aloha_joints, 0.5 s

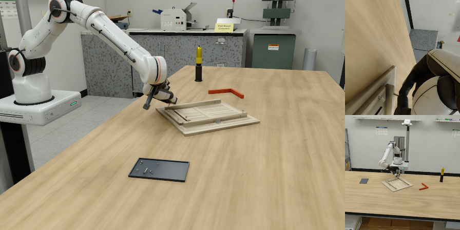R joints 13 48 75 15 112 125, 686 78 806, 42 67 -61, -86 50 -4, 0, tips 24 58 154, 27 74 156, 9 62 99, -14 58 88, -30 57 80. Torso joints 380. Base. Camera 1032 -1024 1167, -28 90 -34, 96 29 -1
[0.232, 0.831, 1.316, 0.256, 1.953, 2.186, 0.00, 0.024, 0.058, 0.154, 0.027, 0.074, 0.156, 0.009, 0.062, 0.099, -0.014, 0.058, 0.088, -0.030, 0.057, 0.080, 0.380, 0.000, 0.000, 0.000]

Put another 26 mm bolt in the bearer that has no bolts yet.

[0.231, 0.833, 1.315, 0.257, 1.950, 2.187, 0.00, 0.024, 0.059, 0.154, 0.027, 0.073, 0.156, 0.009, 0.062, 0.099, -0.014, 0.058, 0.088, -0.030, 0.057, 0.080, 0.380, 0.000, 0.000, 0.000]
